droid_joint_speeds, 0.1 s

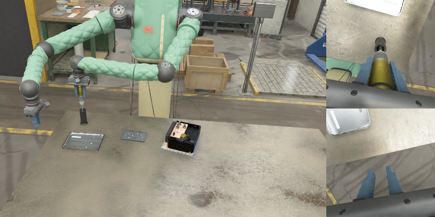R joints 50 58 -52 83 -110 90 -72, 821 -570 171, 0 1 -100, 100 0 0, 24. L joints 70 -12 -90 85 70 -93 97, 542 -418 206, 0 0 -100, 0 -100 0, 34. Torso joints 796. Base. Camera 2036 102 1041, -86 -1 -51, -4 100 5

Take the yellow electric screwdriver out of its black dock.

[0.00, 0.00, 0.00, 0.00, 0.00, 0.00, 0.00, 0.78, 0.14, 0.05, 0.19, 0.15, 0.13, -0.19, 0.05, 0.99, -0.001, 0.000, 0.000, 0.00]
